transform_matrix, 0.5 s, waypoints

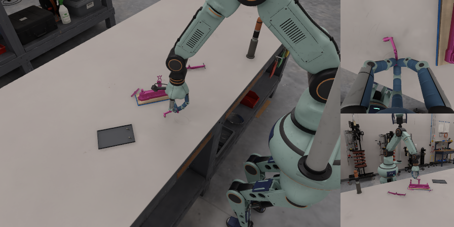R 433 156 52, 0 0 -100, 12 -99 0, 1, tips 0 -11 144, 7 4 142, -7 4 143. Base. Camera -13 787 836, 42 -55 -73, -80 -60 -1
matrix: 0.993 0.118 -0.002 0.433 0.118 -0.993 0.001 0.156 -0.002 -0.002 -1.000 0.052; gripper: 0.001; thumb: 0.000 -0.011 0.144; index: 0.007 0.004 0.142; middle: -0.007 0.004 0.143
base: 0.000 0.000 0.000

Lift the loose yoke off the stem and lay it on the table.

matrix: 0.993 0.118 -0.001 0.433 0.118 -0.993 0.002 0.156 -0.001 -0.002 -1.000 0.028; gripper: 0.000; thumb: -0.001 -0.004 0.141; index: 0.002 0.001 0.139; middle: 0.002 -0.002 0.137
